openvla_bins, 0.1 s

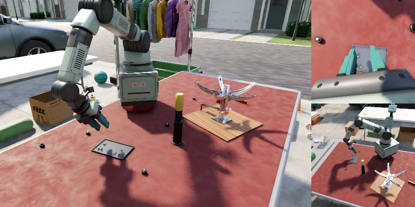R -223 92 931, 41 61 68, 91 -28 -30, 34. Camera 548, 1 -92 -40

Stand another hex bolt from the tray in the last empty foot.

133 130 125 120 117 127 92
